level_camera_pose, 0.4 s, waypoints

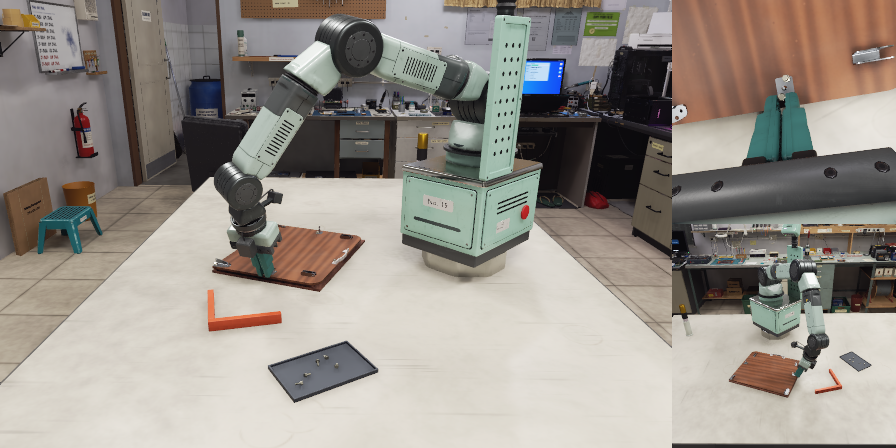R -149 452 1005, 14 92 36, 94 0 -35, 6. Camera 487, 0 33 94, 100 -1 0
R463613501514592536594500465006

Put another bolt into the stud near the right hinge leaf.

R463614501514592536594499465005
